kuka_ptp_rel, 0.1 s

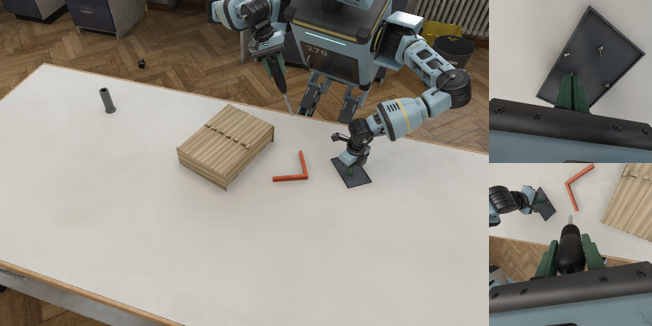R joints 136 23 -73 86 112 -89 44, 515 -19 349, 1 42 -91, 43 -82 -38, 36. L joints 133 52 -123 105 92 -66 121, 497 302 15, -1 1 -100, -94 34 1, 2. Torso joints 349. Base. Camera 1453 501 1107, -54 -38 -75, -56 83 -2

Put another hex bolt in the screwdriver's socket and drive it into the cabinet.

R: GRIP(0.0)
L: PTP_REL {A1 0.51, A2 0.50, A3 0.87, A4 0.24, A5 1.13, A6 -0.29, A7 -0.09}
L: GRIP(0.0)
